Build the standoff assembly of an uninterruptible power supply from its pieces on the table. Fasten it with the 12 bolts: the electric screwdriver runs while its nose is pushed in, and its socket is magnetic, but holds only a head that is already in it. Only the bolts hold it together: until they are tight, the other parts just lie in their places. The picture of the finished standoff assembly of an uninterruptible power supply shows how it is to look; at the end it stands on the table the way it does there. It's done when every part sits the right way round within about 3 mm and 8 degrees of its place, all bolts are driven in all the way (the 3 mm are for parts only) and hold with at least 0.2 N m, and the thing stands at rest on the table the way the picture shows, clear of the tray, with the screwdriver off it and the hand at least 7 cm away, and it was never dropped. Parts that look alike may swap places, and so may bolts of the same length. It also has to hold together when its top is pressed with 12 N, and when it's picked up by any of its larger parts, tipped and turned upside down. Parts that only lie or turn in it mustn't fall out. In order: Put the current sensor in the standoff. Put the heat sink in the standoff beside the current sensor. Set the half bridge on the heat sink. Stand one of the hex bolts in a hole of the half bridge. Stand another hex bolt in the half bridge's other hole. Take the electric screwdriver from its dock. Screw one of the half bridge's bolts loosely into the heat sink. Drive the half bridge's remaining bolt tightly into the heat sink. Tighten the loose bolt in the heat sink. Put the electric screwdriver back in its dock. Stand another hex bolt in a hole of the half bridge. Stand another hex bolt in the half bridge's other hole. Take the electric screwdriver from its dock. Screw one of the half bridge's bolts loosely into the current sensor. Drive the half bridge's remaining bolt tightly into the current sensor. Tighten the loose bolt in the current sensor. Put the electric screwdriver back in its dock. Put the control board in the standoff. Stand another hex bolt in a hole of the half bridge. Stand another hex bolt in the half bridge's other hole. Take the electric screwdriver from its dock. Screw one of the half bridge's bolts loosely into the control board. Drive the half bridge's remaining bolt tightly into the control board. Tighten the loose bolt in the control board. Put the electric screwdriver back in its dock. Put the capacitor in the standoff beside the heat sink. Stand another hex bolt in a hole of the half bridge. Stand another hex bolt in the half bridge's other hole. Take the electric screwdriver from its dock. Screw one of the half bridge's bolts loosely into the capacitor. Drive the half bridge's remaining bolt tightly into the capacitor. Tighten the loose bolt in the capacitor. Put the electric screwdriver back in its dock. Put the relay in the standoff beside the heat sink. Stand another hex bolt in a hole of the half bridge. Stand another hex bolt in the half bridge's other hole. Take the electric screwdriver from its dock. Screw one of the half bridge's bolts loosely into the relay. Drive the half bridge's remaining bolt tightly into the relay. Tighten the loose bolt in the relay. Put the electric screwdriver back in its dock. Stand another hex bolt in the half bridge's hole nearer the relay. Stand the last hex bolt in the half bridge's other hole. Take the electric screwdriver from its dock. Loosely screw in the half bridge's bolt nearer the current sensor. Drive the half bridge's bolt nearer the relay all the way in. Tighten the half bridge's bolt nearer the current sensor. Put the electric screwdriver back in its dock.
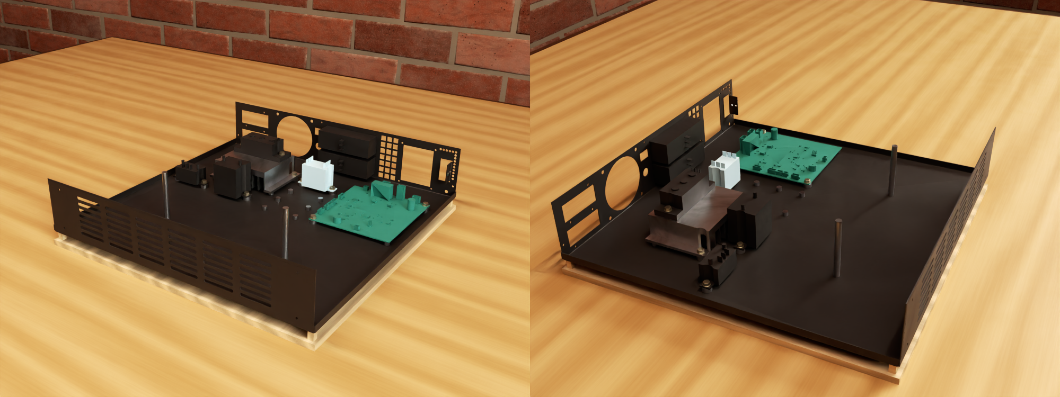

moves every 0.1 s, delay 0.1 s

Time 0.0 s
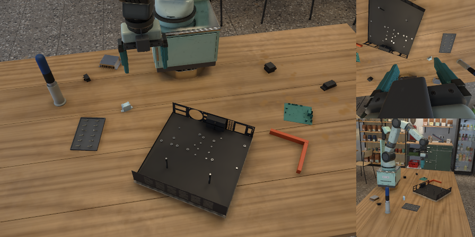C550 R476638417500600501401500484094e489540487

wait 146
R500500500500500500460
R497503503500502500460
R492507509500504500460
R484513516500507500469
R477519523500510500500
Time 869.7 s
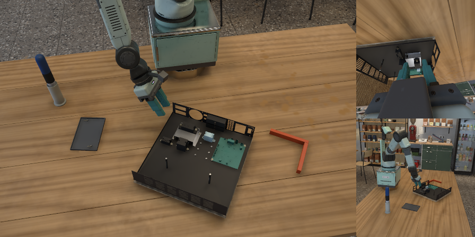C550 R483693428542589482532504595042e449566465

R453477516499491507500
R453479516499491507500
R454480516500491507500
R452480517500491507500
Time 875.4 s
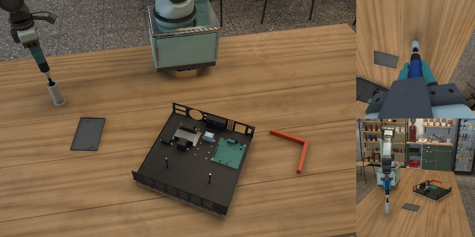C550 R378664464501600501458500591032e440558488

R500467500
R500476500
R499485500
R499493500
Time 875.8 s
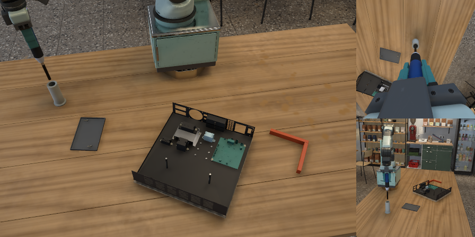C550 R379649464501600500458500591032e445553491

hold
hold
hold
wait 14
R502499499
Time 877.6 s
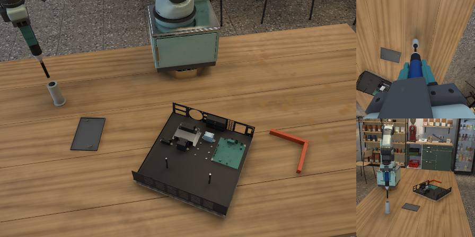C550 R378648464501600500458500591032e446553492

R509500497500499500500
R519501493500497501500
R532502489500495501500
R544503485500493500500
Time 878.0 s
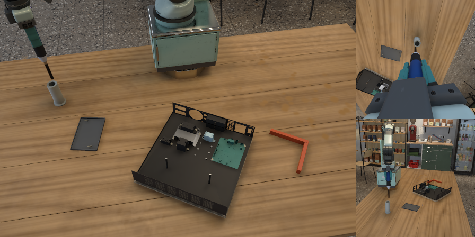C550 R384649462500600500455500590032e448551491

R549503483500492499500
R550503482500492499500
R549503482500493500500
R550504482500493500500e521491503
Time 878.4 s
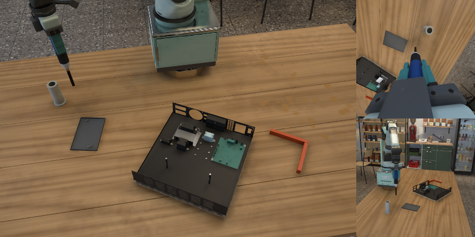C550 R405651455500600500445500584032e459545492

R551504482501492499500
R550503482501492499500
R551503481500492500500
R550503483500493500500
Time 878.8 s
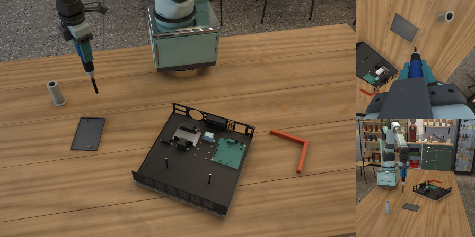C550 R428653446500600501436499577032e469542492

R549503483500493499500
R549503482500492499500
R548503482500492500500
R550503482500492500500
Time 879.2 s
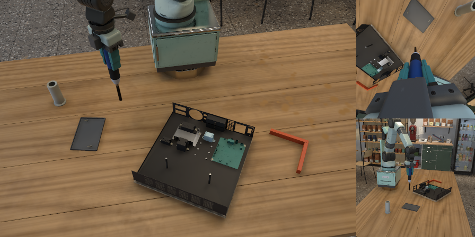C550 R450655439500600501427499569032e476540491

R549503482500492500500
R548503482500493499500
R548503482500493499500
R550503482500492500500
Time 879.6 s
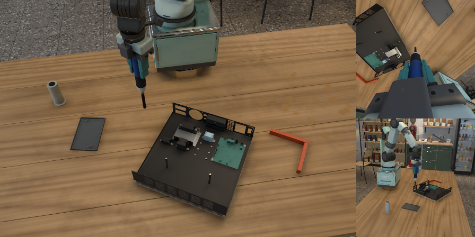C550 R471656431500600501420499560032e482540488

R549504482500492500500
R549504481500492499500
R549503482500492499500
R549503483499493500500
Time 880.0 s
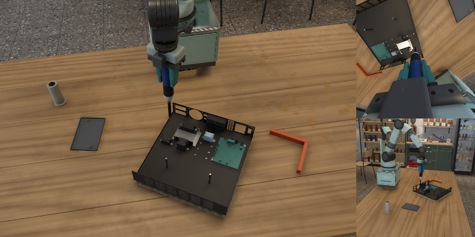C550 R493658423500600502413499550032e488542481

R545504484499493500500e510509482
R537505486500494499500
R525508490500496499500
R514511494
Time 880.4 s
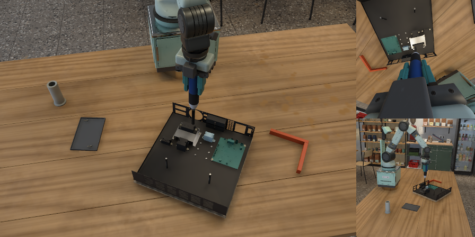C550 R511661416500600501409500541032e493546473

R505508498
hold
R500499500
hold
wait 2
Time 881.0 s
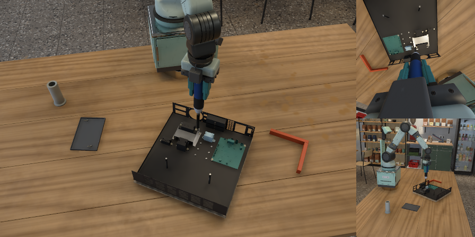C550 R514664415500600501408500540032e494548470

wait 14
R499501501
R499503502
R499504502
R499503502
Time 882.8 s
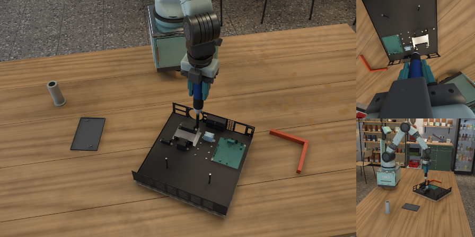C550 R513665416500600501408500540032e494548469

R498503501
R498502501
R499501500
R500501500
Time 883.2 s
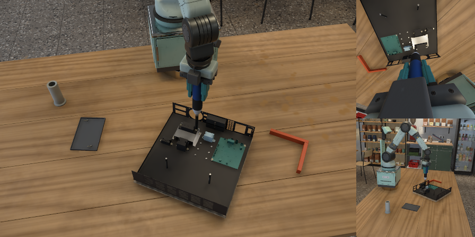C550 R513666416500600501408500540032e494548469

R499501500
hold
R499500500
hold
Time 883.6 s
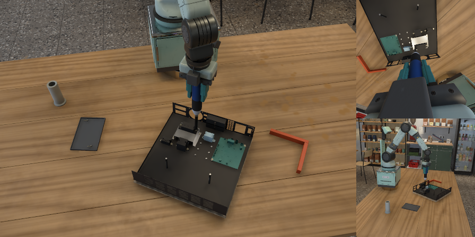C550 R512667416500600501408500540032e494549468

R500500500
R500501500
hold
R500499500
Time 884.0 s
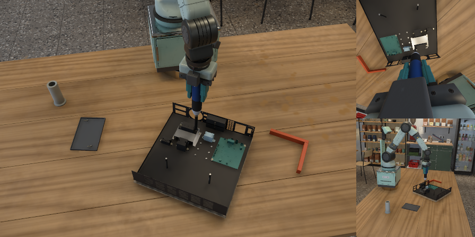C550 R512667416500600501408500540032e494549468

hold
hold
hold
hold
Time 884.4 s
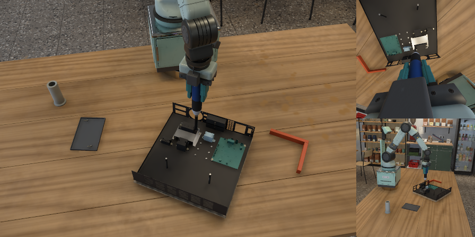C550 R512667416500600501408500540032e494549468

hold
hold
hold
R500501500
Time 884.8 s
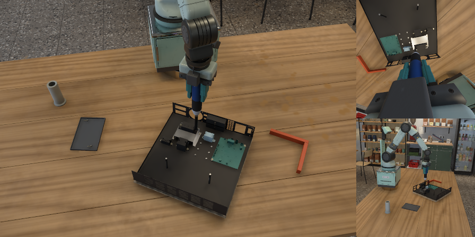C550 R512667416500600501408500540032e494549468

R501501500500493500500
R502501499500481500500
R502501498500472500500
R500501498500470500500
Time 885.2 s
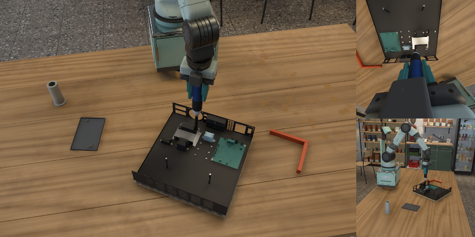C550 R513667416500600502403499522032e493549468

R498501499499470499500
R497501500499470499500
R497501502500470500500
R498501503500470501500
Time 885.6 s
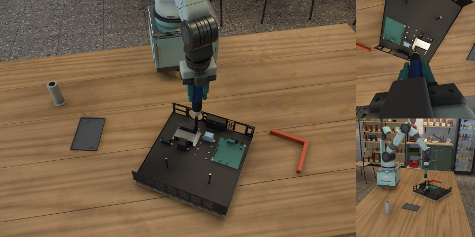C550 R512667416500600501403501476032e489550467

R499502503500470501500
R501502503501470501500
R502501502501470501500
R502501501501471500500
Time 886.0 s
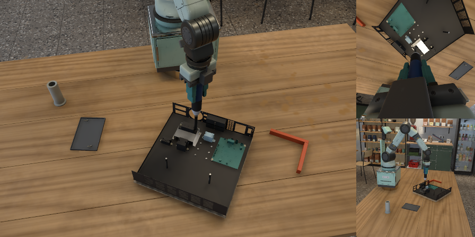C550 R512668417499600501424500435032e486550467

R502501499501470500500e488506494
R502501498500470500500
R500501499500470499500
R499501500500470499500
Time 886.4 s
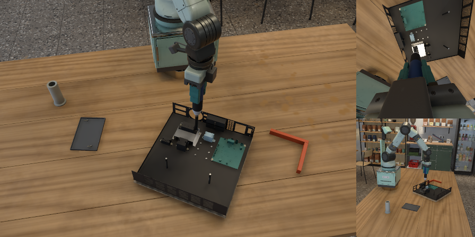C550 R513667416498600501460500408032e482552465

R499501500500478500500
R499501500500489500500
hold
hold
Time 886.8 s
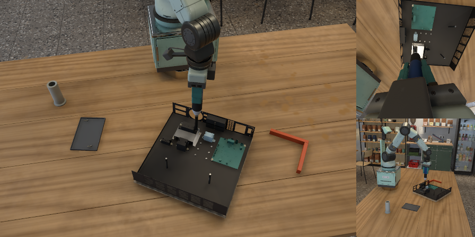C550 R512668416499600501486501401032e478553464

hold
hold
R500501499499496501500
R502501499499489501500
R501501498500484500500
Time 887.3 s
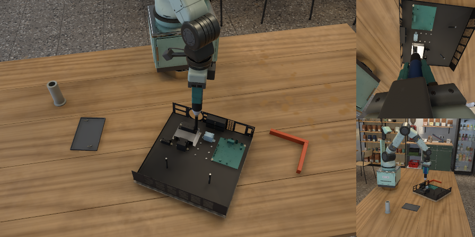C550 R512668416499600501489501401032e478553464

R499501497500483500500
R498501498499483500500
R497501500499483500500
R497501502499482500500
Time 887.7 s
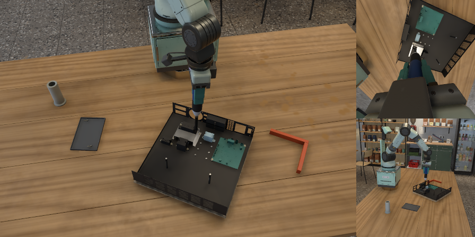C550 R512668415499600501514501401032e476554463

R497501503500483500500
R499501504500483500500
R501502504500483501500
R503501503501482501500e493506495
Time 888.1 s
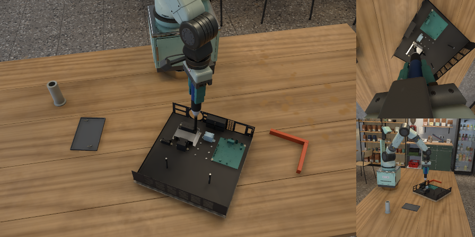C550 R512667416500600499540499408032e473555464

R503501500501482501500
R502501498501483500500
R501501497500483500500
R500501498500483500500
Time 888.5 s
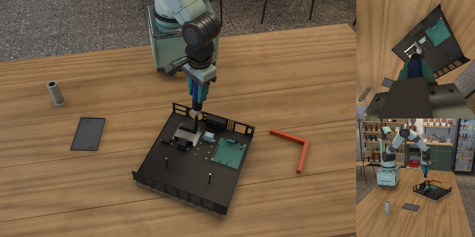C550 R512668416499600500563501422032e470557462

R499501499499482500500
R498501500499487500500
hold
hold
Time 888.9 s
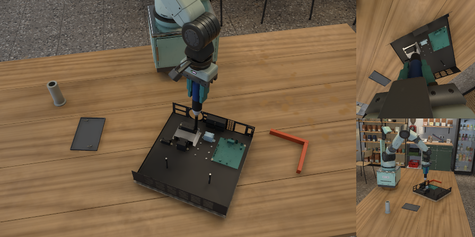C550 R512668416499600500580501440032e467559462

hold
hold
hold
R499499499
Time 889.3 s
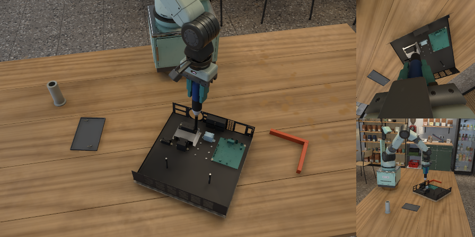C550 R512668416499600500581501441032e467559462

R499496499
R500495500
R501494501
R501493500
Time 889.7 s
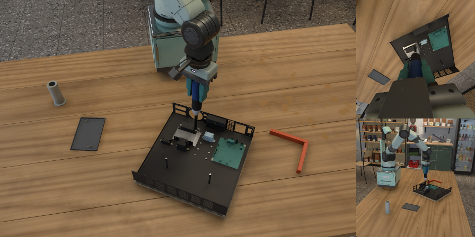C550 R512666416499600500581501441032e467558462

R502493498500501500500
R502495498500512500500
R502498499500526500500
R501499499500533500500
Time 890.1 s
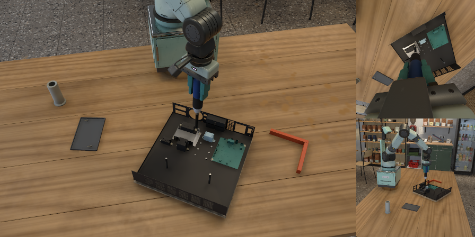C550 R513664416498600500572501430032e468557463

R500499500500534500500
R500498500500534500500
R500498500500534500500
R501498499499535500500
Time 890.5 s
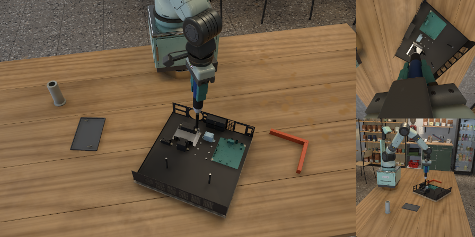C550 R513664416499600501527501404032e474554465

R501499499500534500500
R500499500500534500500e508497501
R500499500500533500500
R500499500500533500500
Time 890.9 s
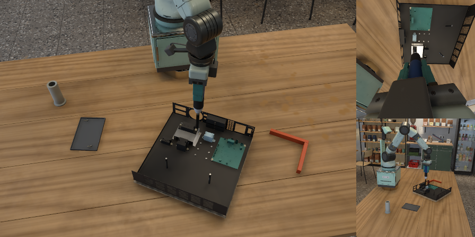C550 R513664415499600501481500402032e479552466

R501498499500534500500
R501498499500535500500
R501499499500535500500
R500499499500534500500
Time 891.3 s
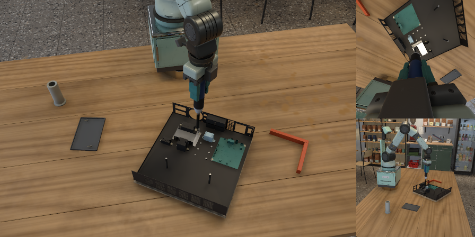C550 R514664415499600501429500429032e484550467

R500498499500534500500
R500498500500534500500
R500499500500534500500
R501499499500535500500
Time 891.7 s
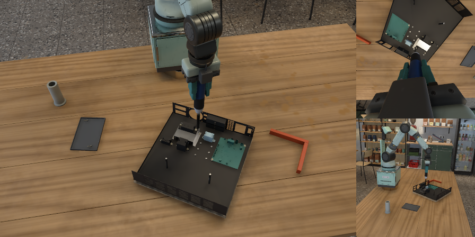C550 R514664415500600501405500468032e489549468

R501498499500535500500
R501498499500534500500
R501499500500533500500
R500499500500522500500
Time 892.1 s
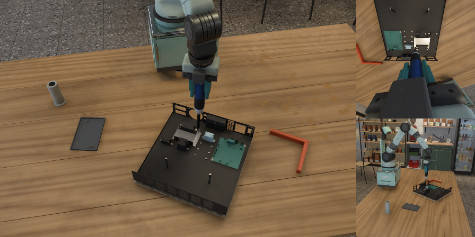C550 R514664415500600501404500527032e493548469

R500499500500509500500
hold
hold
hold
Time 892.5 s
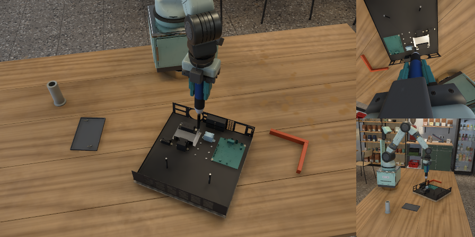C550 R514664415500600501408500540032e495548469

hold
hold
hold
hold
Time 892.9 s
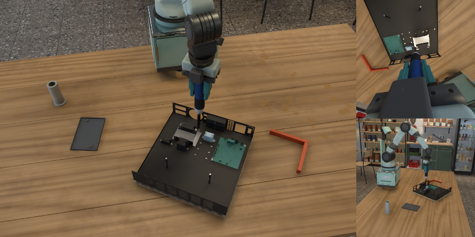C550 R514664415500600501408500540032e495548469

hold
hold
hold
hold
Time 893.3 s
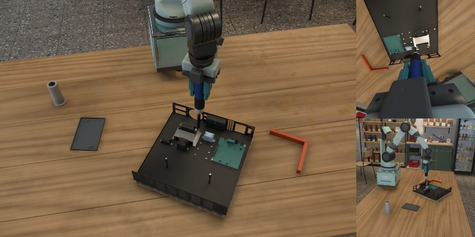C550 R514664415500600501408500540032e495548469

hold
hold
hold
hold
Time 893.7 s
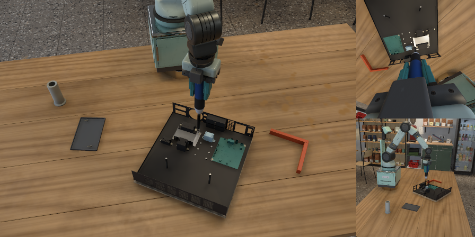C550 R514664415500600501408500540032e495548469

hold
hold
R499501501
R498502502
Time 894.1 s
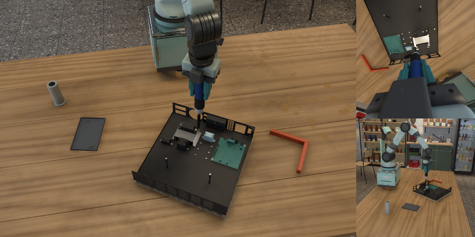C550 R514664415500600501408500540032e495548469

R498502502
R498502502
R498503502
R498503502
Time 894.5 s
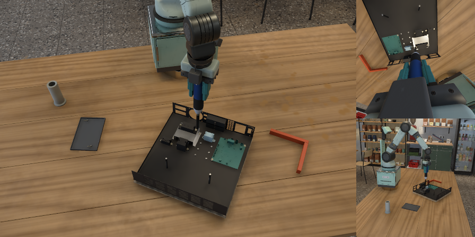C550 R513665416500600501408500540032e494548469

R499502501
R499501501
R499501500
R499501500
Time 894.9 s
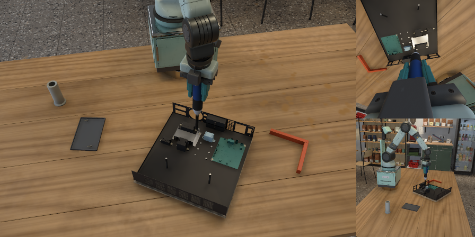C550 R513666416500600501408500540032e494548469

R499501500
hold
R499500500
R499501500
